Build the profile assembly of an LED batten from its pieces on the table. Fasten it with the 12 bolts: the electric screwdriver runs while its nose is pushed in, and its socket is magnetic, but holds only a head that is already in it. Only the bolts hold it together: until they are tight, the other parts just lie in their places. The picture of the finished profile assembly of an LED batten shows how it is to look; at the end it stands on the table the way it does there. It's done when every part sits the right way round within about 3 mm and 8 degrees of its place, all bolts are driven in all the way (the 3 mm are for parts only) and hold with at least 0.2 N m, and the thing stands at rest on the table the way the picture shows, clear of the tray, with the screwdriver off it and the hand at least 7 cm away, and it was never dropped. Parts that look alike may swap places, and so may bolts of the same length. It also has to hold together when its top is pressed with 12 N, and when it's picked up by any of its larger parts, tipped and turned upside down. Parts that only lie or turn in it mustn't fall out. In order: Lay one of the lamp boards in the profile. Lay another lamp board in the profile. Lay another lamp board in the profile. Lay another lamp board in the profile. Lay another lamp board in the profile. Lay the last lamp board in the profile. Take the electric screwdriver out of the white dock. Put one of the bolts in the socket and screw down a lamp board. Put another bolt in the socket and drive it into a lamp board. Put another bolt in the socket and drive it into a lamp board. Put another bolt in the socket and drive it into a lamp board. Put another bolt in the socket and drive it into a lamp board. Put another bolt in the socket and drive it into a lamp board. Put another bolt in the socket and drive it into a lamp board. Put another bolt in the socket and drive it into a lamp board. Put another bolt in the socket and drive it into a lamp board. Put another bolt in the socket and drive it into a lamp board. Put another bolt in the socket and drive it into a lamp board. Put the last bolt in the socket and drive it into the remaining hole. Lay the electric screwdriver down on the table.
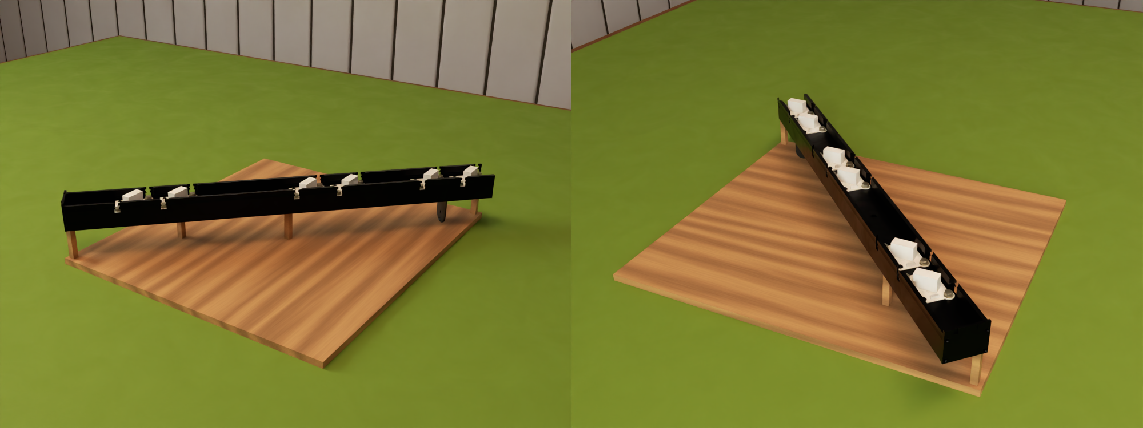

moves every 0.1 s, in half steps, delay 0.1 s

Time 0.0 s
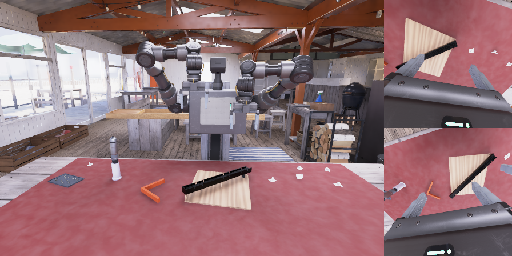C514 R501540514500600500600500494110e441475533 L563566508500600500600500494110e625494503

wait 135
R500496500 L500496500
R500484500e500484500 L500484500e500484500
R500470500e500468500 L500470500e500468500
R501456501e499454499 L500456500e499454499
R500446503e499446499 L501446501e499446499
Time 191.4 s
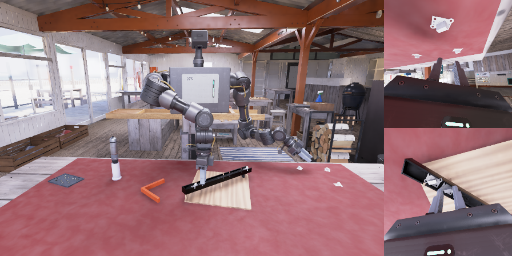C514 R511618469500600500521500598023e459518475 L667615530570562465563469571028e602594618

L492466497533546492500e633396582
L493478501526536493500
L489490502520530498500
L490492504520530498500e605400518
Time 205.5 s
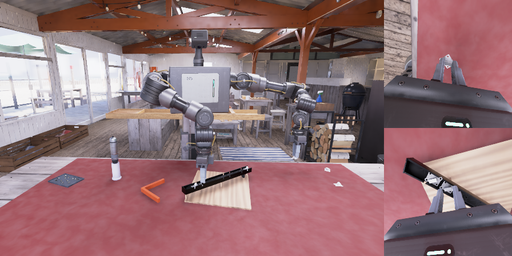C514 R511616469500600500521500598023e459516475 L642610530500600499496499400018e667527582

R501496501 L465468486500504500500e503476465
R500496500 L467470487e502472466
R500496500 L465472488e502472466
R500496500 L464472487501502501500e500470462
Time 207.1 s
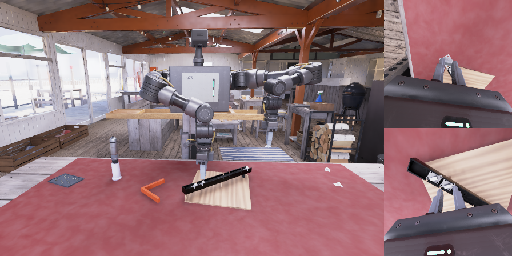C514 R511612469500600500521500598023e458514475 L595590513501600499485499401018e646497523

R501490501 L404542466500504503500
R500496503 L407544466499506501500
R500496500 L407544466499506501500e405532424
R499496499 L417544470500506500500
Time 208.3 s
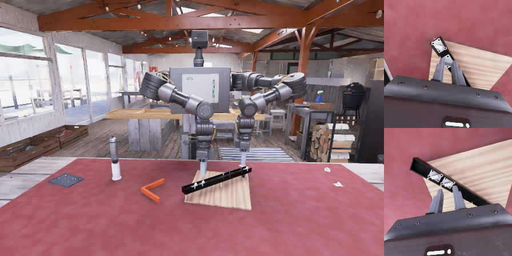C514 R511609469500600500521500598023e458512475 L564610502500600500480500402018e617512499

hold
hold
hold
hold
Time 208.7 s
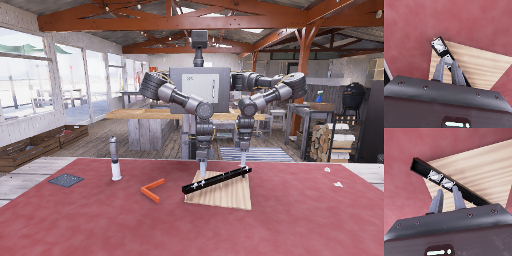C514 R511609469500600500521500598023e458512475 L564610502500600500480500402018e617512499

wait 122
L499502501
L499506501499500501500
L499510501
L499510501
L500510500
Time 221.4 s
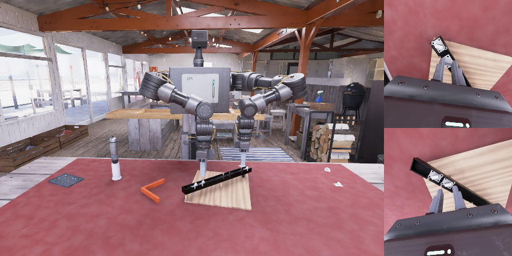C514 R511609469500600500521500598023e458512475 L564612502500600499480499402018e617514499

L499510499
L500510500
L499510501
L499508501
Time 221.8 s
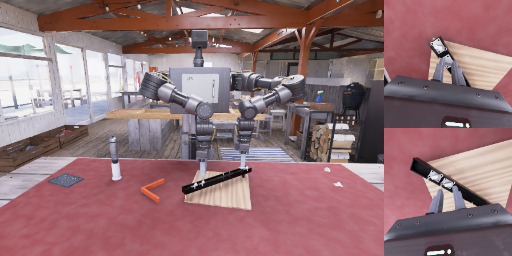C514 R511609469500600500521500598023e458512475 L564614502499600499480499402018e617516499

L500508500
L500508500
L500508500
L500506500
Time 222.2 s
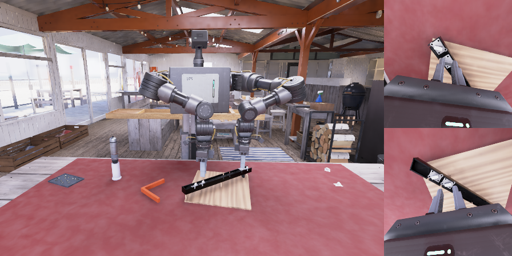C514 R511609469500600500521500598023e458512475 L563615502499600499480499402018e617517499

L500506500
L500506500
L500508500
hold
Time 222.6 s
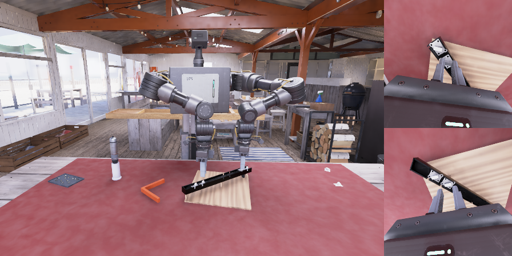C514 R511609469500600500521500598023e458512475 L563617502499600499480499402018e617518499

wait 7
L499500501
L499502501
hold
L500504500
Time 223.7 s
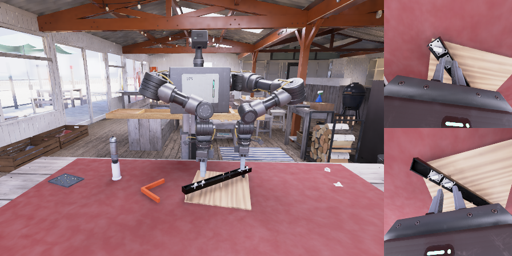C514 R511609469500600500521500598023e458512475 L563617502499600499480499402018e617519499

hold
L500502500
L500502500
hold
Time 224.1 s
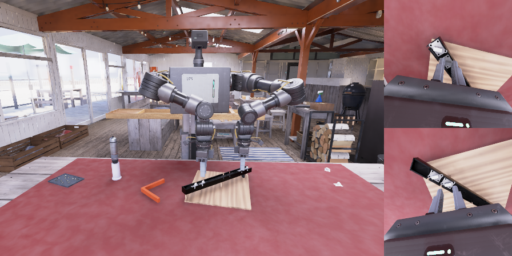C514 R511609469500600500521500598023e458512475 L563618502499600499480499402018e617519499

L500504500
L500500500
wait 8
L500500500500500500514
L500500500500500500506
hold
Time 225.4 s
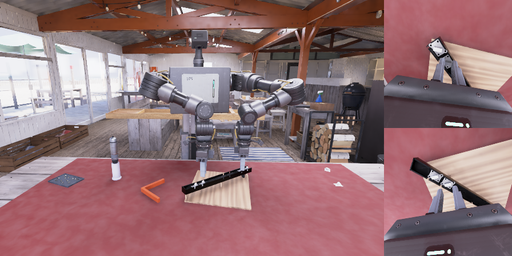C514 R511609469500600500521500598023e458512475 L563618502499600499480499402018e617519499

hold
hold
hold
hold
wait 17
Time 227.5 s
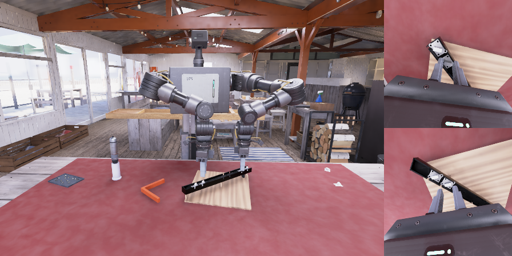C514 R511609469500600500521500598023e458512475 L563618502499600499480499402024e617519499

hold
hold
hold
hold
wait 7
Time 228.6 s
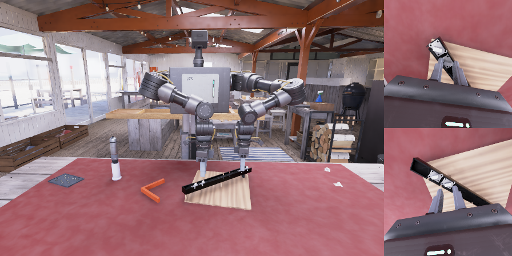C514 R511609469500600500521500598023e458512475 L563618502499600499480499402024e617519499

hold
hold
hold
hold
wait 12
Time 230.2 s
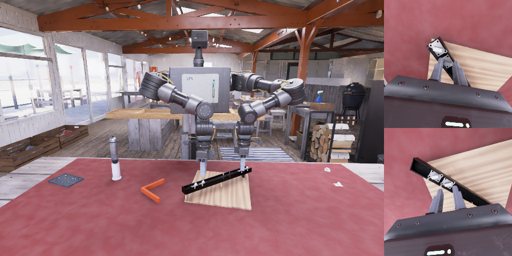C514 R511609469500600500521500598023e458512475 L563618502499600499480499402024e617519499

hold
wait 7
L501496501
L501478501
L509460498497496500500
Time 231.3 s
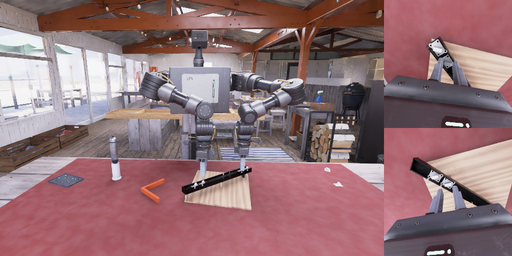C514 R511609469500600500521500598023e458512475 L563618502499600499480499402024e617518499

L533458492492482497500
L564470488487466495500
L590490483482454495500
L604502478478448496500
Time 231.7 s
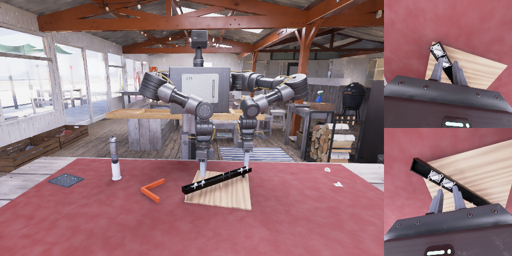C514 R511609469500600500521500598023e458512475 L574610500503600491500491400024e626513504

L609510477476446497500e578502559
L610508476475446499504
L610508476473444500500
L610508479473446503500
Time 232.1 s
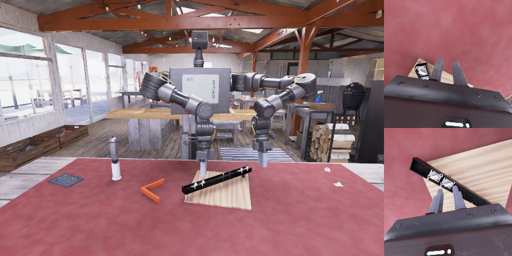C514 R511609469500600500521500598023e458512475 L594612495509597478532477408026e642514518

L609510480471448504497
L609510480471448507500e569512597
L607508478470448508500
L607508478468450510500
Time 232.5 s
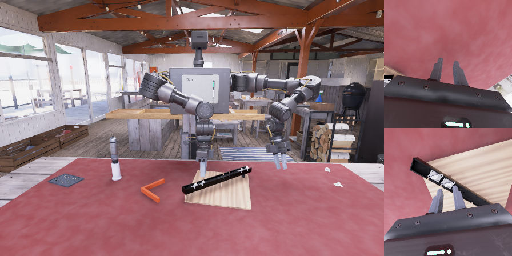C514 R511609469500600500521500598023e458512475 L618614490517591463567462436025e656517537

L607508478468450513500
L609508477465452515500e539512600
L609508477465454518500
L607506478465454518505
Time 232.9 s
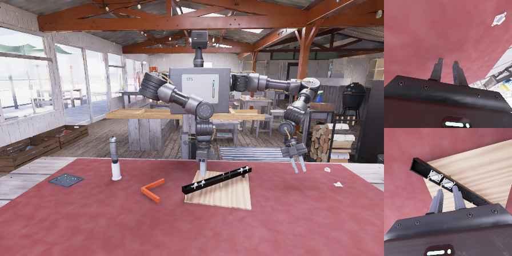C514 R511609469500600500521500598023e458512475 L637616486522585452585459467025e664520556

L609504477464456519500
L609504477462458521503e509508549
L609504477461460522500
L606504477461460525500
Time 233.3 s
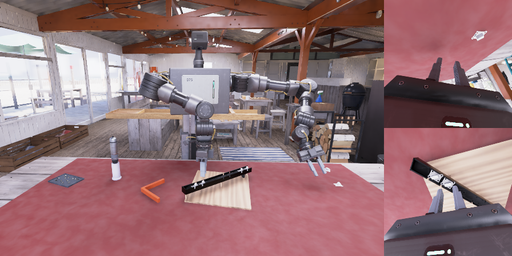C514 R511609469500600500521500598023e458512475 L659617482528575440595468504030e666522566

L604508478460462528500
L600508479462466526500
L586516482465472524500
L563522483472478520500
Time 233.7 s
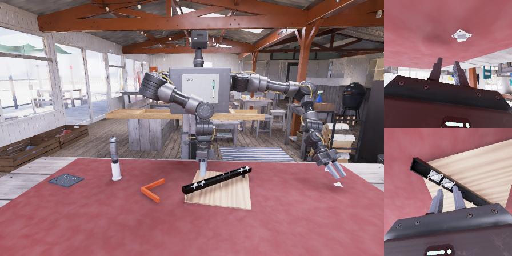C514 R511609469500600500521500598023e458512475 L683619478533562429593492537028e666526568

L533532489484488512500
L510532493e490524474
L497522497
hold
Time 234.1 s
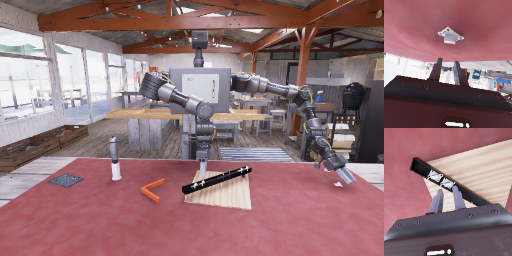C514 R511609469500600500521500598023e458512475 L687625477534559427591500542028e664531564

hold
hold
hold
hold
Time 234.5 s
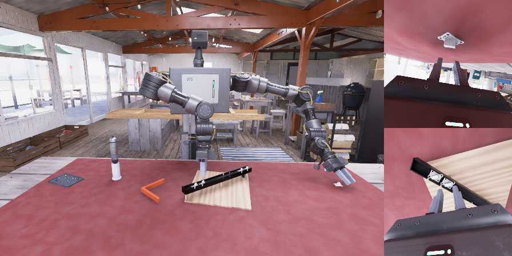C514 R511609469500600500521500598023e458512475 L687625477534559427591500542028e664531564

hold
hold
hold
L500500500
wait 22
L497498503507498505500
L495498507518494511500
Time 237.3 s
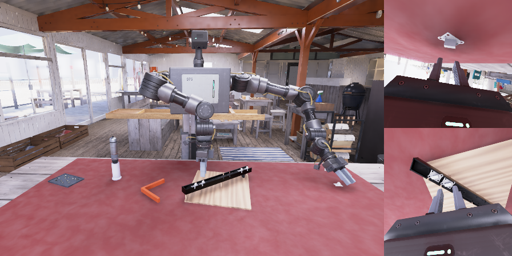C514 R511609469500600500521500598023e458512475 L687625477533562429590501543028e664531564

L492496512530490518500
L489494518540488526500
L486492521548486529500
L485490525552486531500
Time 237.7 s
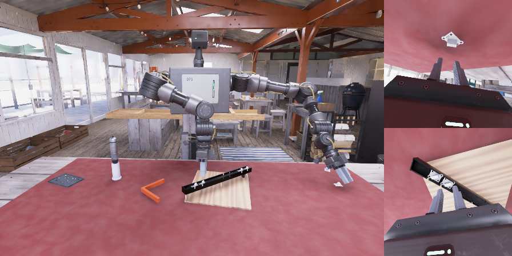C514 R511609469500600500521500598023e458512475 L685624480527581448587503549028e665524562

L485490525554486532500
L483488526554484532500e476478417
L483488523549484531500
L486486521544486528500
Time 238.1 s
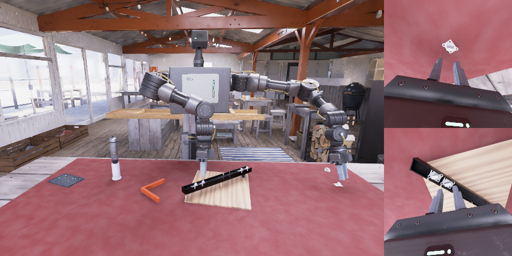C514 R511609469500600500521500598023e458511475 L682622485512597481581502558028e661520548

L489490518536490522500
L491492511525492515500
L493496507515496508500
hold
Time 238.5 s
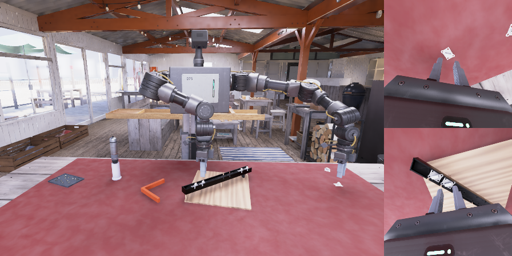C514 R511609469500600500521500598023e458512475 L680621487500600499577500563028e655521536

hold
hold
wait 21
L500500500
L500514500
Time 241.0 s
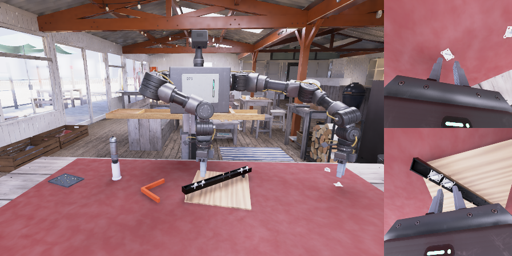C514 R511609469500600500521500598023e458512475 L680621488501600500578499563028e655521536

L500528500
L500538500
L500538497
L500534500
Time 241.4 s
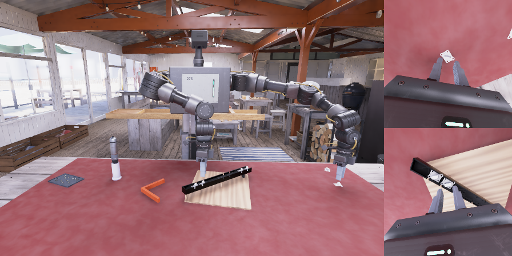C514 R511609469500600500521500598023e458512475 L680626487500600500578499563028e653526533

L500524500
hold
L499504501
hold
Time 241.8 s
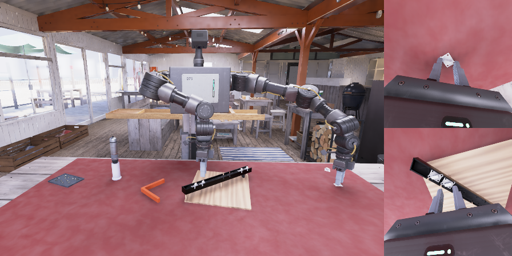C514 R511609469500600500521500598023e458512475 L680630487501600500578499563028e652528532

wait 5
L500498500
hold
L500498500
L500498500
hold
hold
